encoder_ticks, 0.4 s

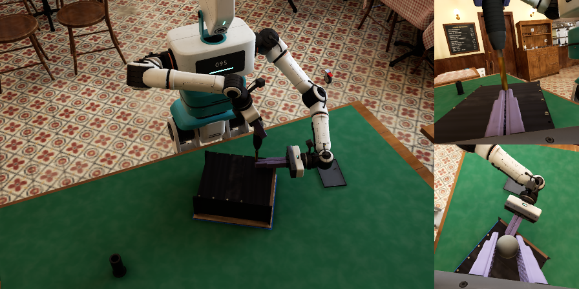R joints 123 21 -108 90 -47 64 149, 451 31 1094, 0 42 -91, 100 1 0, 33. L joints 49 29 -59 59 -35 86 -102, 454 31 923, -33 -94 -4, -94 34 0, 1. Torso joints 359. Base. Camera 1446 -502 2160, -66 24 -71, 36 93 -2
3449,2292,822,3078,1515,2778,3747,33,2603,2376,1373,2715,1645,3022,888,1,359,0,0,2048

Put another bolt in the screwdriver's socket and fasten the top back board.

3450,2291,821,3078,1514,2778,3748,1,2603,2376,1372,2715,1645,3022,887,16,360,0,0,2048
